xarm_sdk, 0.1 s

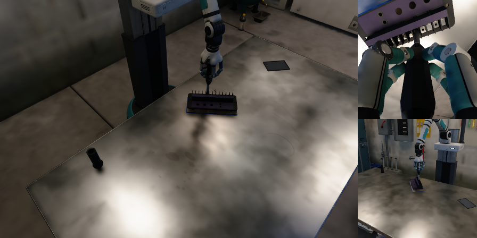R 556 -121 199, -1 0 -100, -81 59 1, 30, tips 0 -22 146, 21 -5 146, 13 19 146, -15 18 146, -23 -9 146. Base. Camera 1103 -917 973, -45 47 -76, 73 69 -1
arm.set_servo_cartesian([555.9, -120.8, 199.2, 179.5, -0.1, -125.8])
arm.set_gripper_position(160)
arm.move_thumb(0.0, -21.8, 145.7)
arm.move_index(20.9, -5.1, 145.9)
arm.move_middle(12.7, 19.1, 146.1)
arm.move_ring(-15.3, 18.4, 146.2)
arm.move_little(-22.5, -8.6, 146.1)
base.move(0.0, 0.0, 0.0)

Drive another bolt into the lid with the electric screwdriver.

arm.set_servo_cartesian([555.9, -119.1, 200.3, 180.0, 0.2, -125.8])
arm.set_gripper_position(156)
arm.move_thumb(0.0, -21.8, 144.7)
arm.move_index(20.4, -4.5, 145.1)
arm.move_middle(11.2, 19.3, 145.4)
arm.move_ring(-14.7, 17.6, 144.8)
arm.move_little(-21.7, -8.1, 144.7)
